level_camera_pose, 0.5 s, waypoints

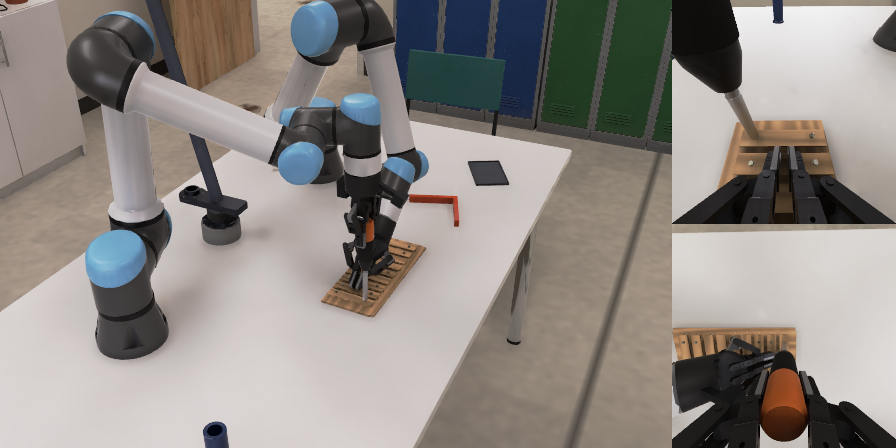R 47 818 1310, 3 100 -2, -47 0 -88, 32. L 35 973 1363, -37 64 -67, -88 0 48, 8. Camera 1013, -1 52 85, 100 2 0
R512704577503600498453500412032 L509743591463564433412500548008

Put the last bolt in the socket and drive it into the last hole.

R511706577503600498453500412015 L509745590464565433412500547009
